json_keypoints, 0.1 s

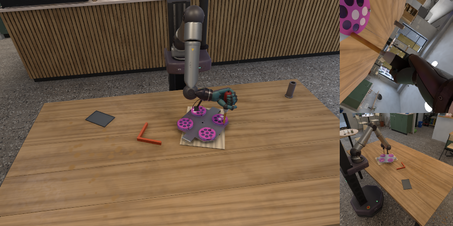R 586 195 180, 75 64 -17, -65 76 -4, 0, tips 36 62 103, 20 35 72, 5 33 71, -9 31 65, -22 30 61. Base. Camera 1455 -187 877, -78 5 -62, 10 99 -4
{"arm": {"points": [495.4, 118.7, 200.5, 592.1, 187.5, 180.1, 579.1, 202.6, 179.2], "thumb": [35.9, 61.8, 103.4], "index": [19.5, 34.6, 72.2], "middle": [5.3, 33.4, 70.7], "ring": [-9.1, 30.5, 65.4], "little": [-22.2, 30.5, 61.3]}, "base": [0.0, 0.0, 0.000]}

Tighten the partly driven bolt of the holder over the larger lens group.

{"arm": {"points": [495.6, 118.5, 195.7, 592.4, 187.4, 176.5, 579.4, 202.6, 175.5], "thumb": [34.6, 64.3, 102.1], "index": [20.5, 45.6, 56.2], "middle": [5.5, 43.6, 57.9], "ring": [-9.1, 41.5, 53.4], "little": [-20.6, 39.6, 48.5]}}
